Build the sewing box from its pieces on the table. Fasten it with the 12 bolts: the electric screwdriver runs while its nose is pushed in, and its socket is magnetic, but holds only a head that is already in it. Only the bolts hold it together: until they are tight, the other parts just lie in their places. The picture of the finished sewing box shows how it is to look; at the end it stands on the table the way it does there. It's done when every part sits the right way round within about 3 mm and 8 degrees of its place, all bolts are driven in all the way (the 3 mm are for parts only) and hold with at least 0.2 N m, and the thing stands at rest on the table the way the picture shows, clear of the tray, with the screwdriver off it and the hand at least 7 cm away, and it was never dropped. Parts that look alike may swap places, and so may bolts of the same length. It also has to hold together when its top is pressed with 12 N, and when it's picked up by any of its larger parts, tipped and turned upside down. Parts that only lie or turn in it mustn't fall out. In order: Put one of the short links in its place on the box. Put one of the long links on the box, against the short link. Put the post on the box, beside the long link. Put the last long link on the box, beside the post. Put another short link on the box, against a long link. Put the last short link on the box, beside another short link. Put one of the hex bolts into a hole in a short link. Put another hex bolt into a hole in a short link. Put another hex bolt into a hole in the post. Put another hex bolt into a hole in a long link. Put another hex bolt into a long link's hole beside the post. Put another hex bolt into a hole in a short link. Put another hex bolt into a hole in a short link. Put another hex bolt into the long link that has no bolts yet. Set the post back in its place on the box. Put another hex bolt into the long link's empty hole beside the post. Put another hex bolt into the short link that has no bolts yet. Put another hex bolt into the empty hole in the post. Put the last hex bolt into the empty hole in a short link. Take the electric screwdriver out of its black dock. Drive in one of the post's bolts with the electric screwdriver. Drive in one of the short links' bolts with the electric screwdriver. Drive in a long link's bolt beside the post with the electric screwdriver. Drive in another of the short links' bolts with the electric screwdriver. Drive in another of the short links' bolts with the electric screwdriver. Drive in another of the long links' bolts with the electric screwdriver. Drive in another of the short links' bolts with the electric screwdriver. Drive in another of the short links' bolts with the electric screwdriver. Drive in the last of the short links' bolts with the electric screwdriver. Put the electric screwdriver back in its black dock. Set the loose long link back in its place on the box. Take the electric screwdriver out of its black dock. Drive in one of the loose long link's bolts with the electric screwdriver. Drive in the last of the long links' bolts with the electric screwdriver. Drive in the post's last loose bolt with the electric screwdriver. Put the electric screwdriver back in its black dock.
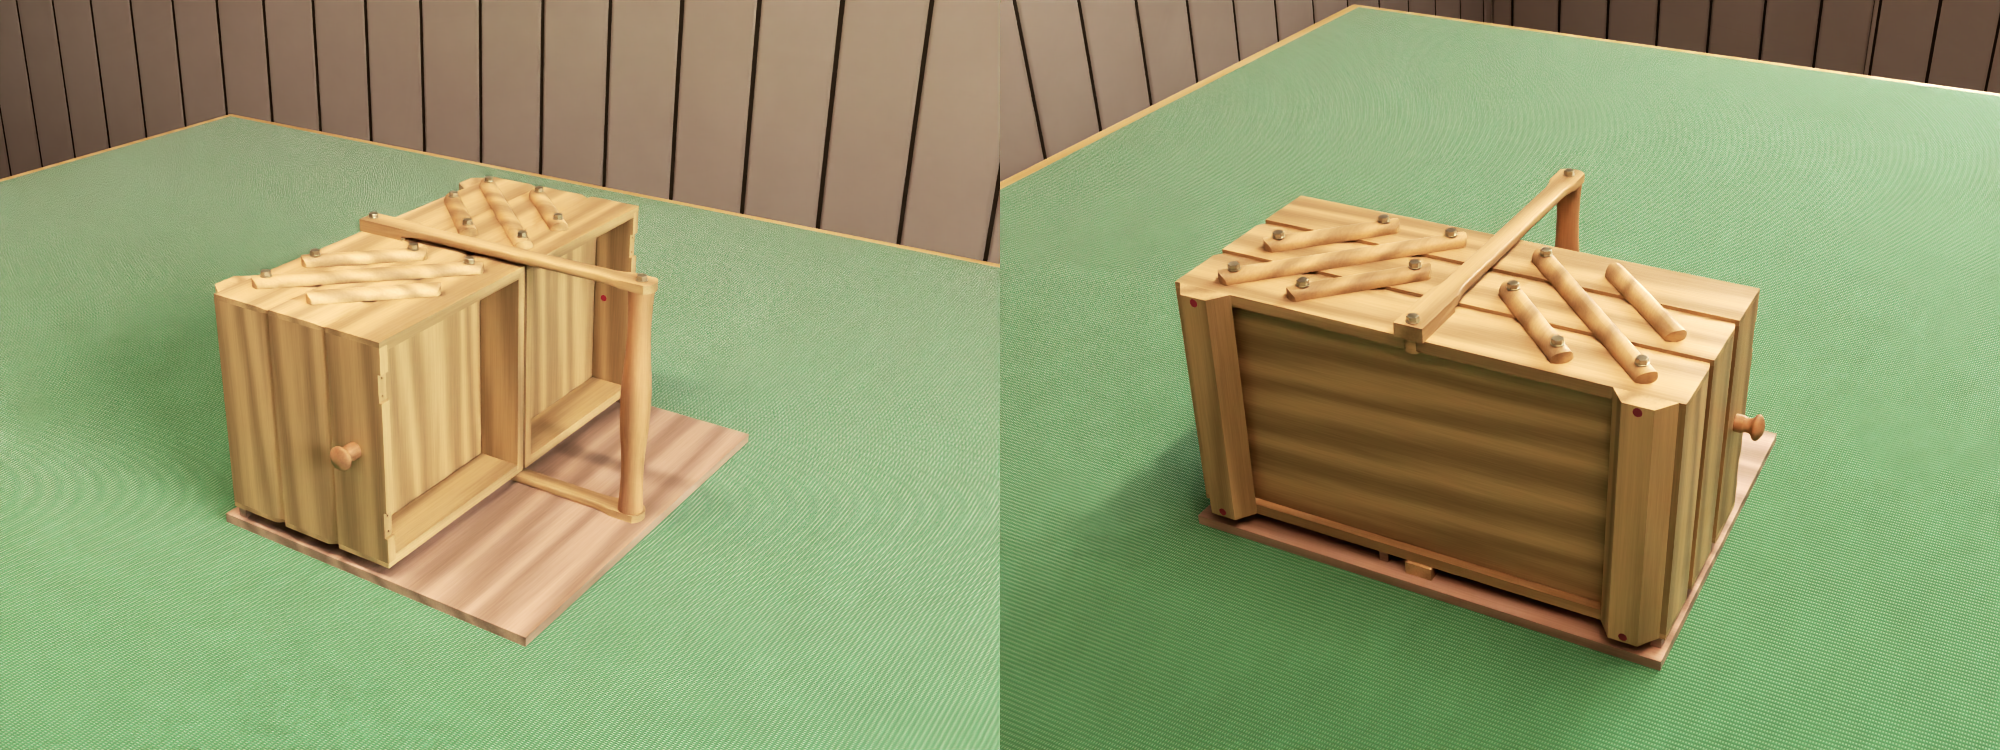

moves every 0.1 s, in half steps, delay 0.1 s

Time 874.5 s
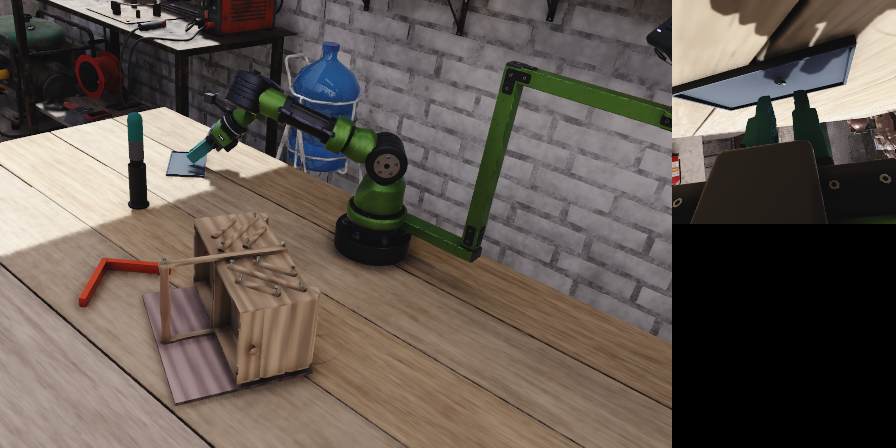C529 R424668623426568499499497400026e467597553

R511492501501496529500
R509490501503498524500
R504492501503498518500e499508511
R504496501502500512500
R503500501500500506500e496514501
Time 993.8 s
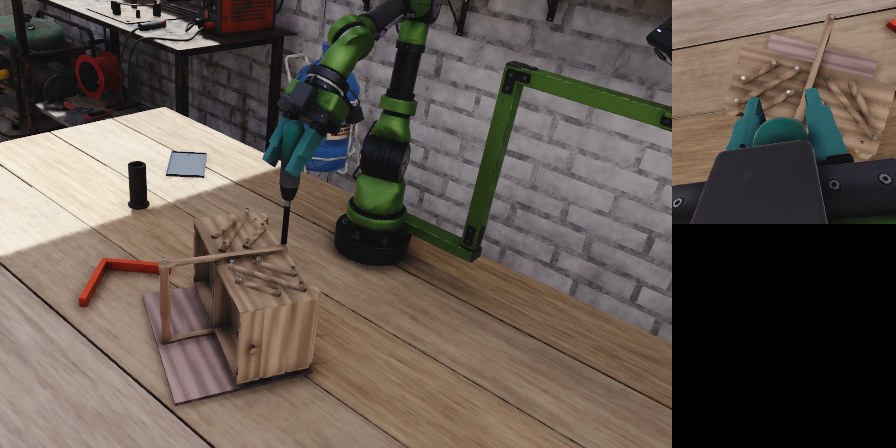C529 R490598465462579452422500563037e547546562

R500508500
R500510500
hold
R500510500
R500510500
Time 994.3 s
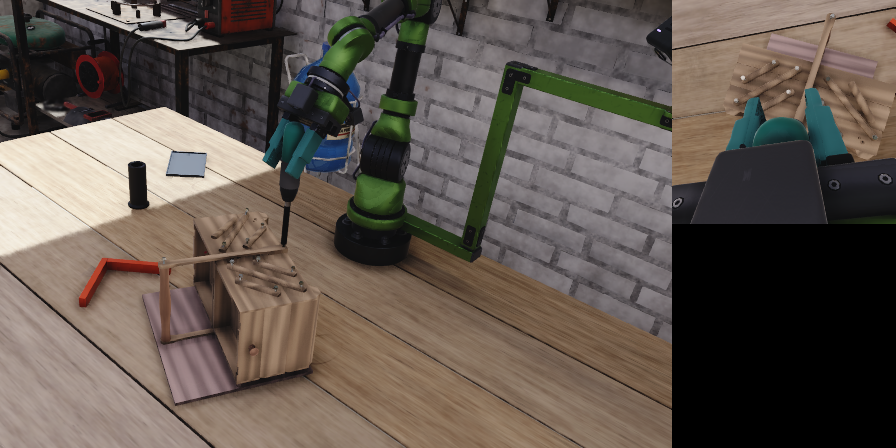C529 R490598465462579452422500563037e547546562

R500512500
hold
hold
hold
R500510500
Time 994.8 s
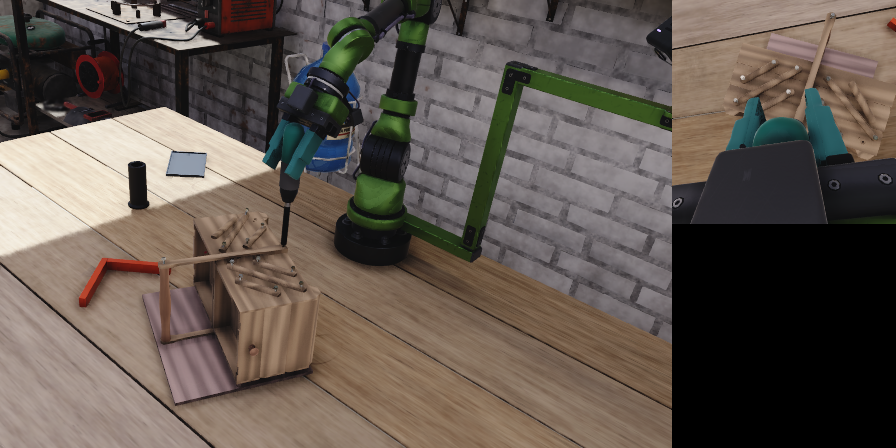C529 R490599465462579452422500563037e547546562

hold
hold
hold
hold
hold
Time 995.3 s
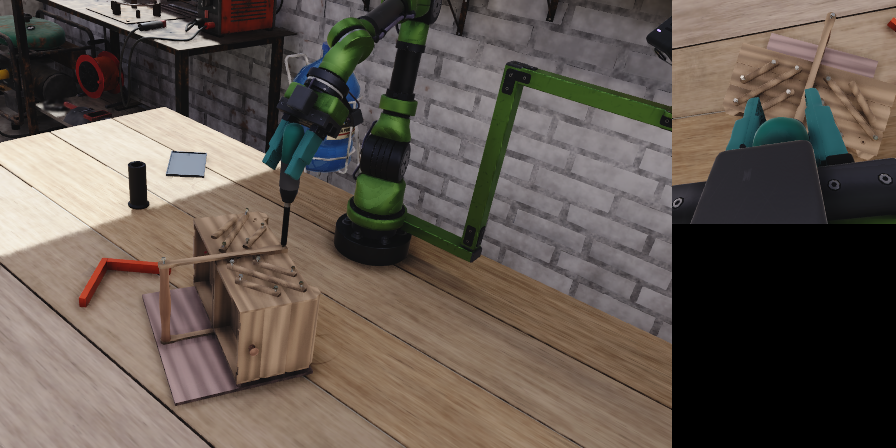C529 R490599465462579452422501563037e547546562

hold
R500510500
hold
hold
hold
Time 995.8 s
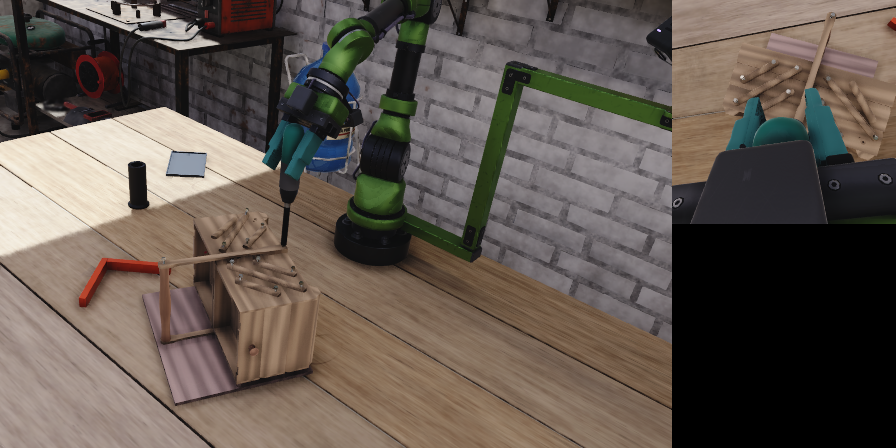C529 R490599465462579452422501563037e547546562

R500510500
hold
hold
R500510500
hold
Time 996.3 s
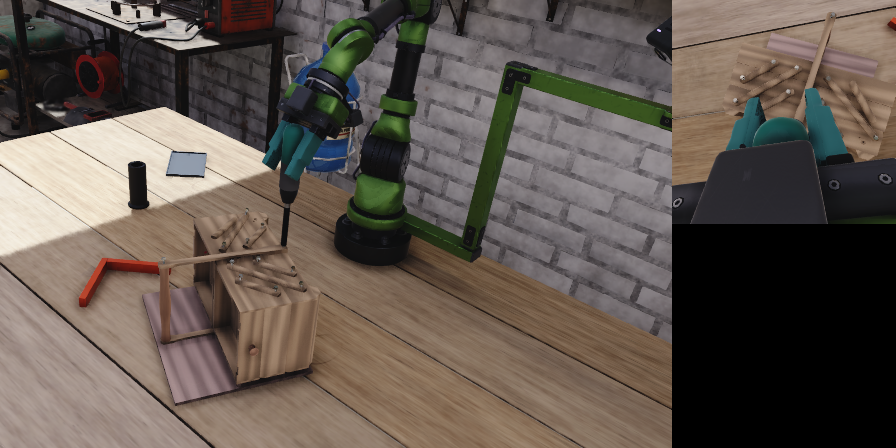C529 R490599465462579452422501563037e547546562

hold
R499510498
hold
R500510500
hold
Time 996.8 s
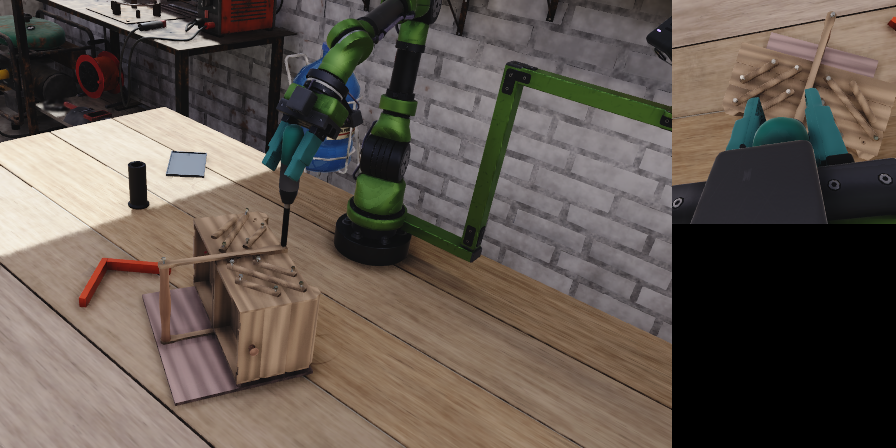C529 R490599465462579452422500563037e547546562

hold
hold
hold
hold
hold
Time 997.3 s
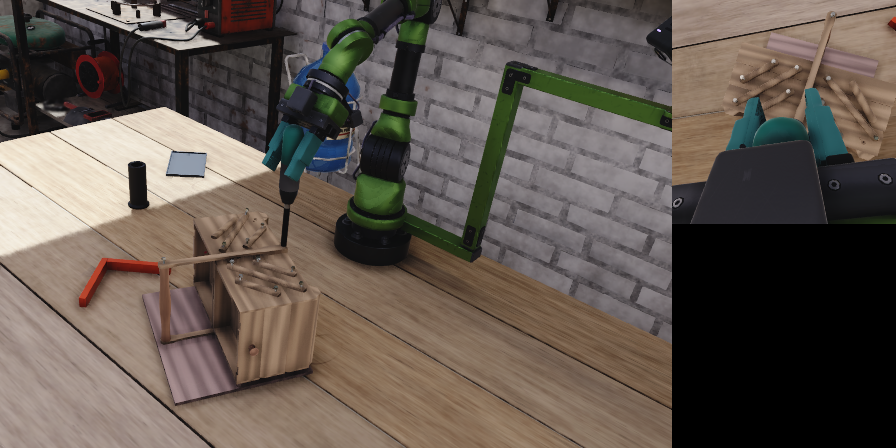C529 R490599465462579452422501563037e547546562

R500510500
hold
hold
R500510500
hold
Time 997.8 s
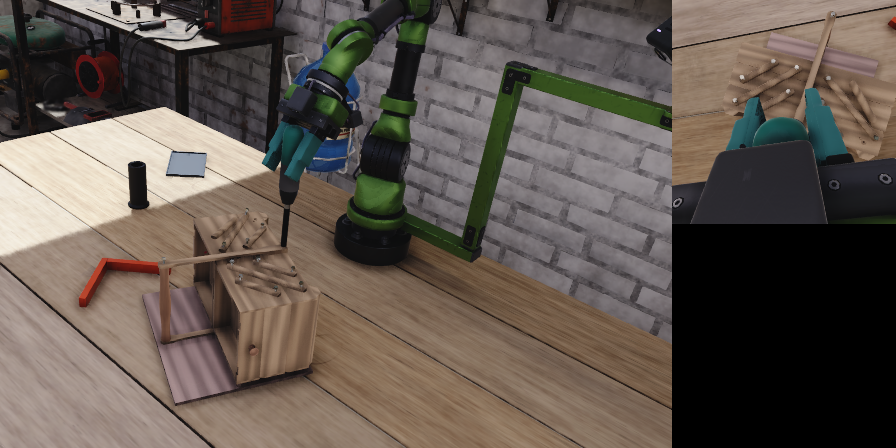C529 R490599465462579452422501563037e547546562

R502510499
hold
R500510500
hold
R500512500
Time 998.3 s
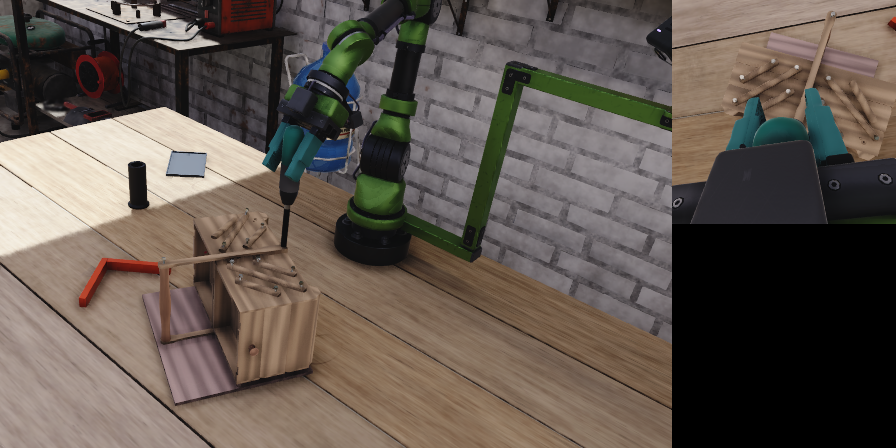C529 R490600465462579452422501563037e547546562

hold
hold
hold
hold
hold
